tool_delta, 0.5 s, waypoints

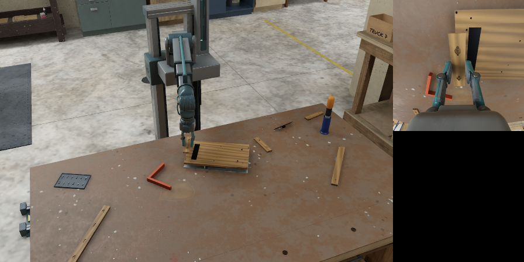R -63 1118 1533, -1 100 0, 99 1 -12, 28. Base. Camera 1209, -1 56 83, 100 2 0

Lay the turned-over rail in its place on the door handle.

R506510517499500502490
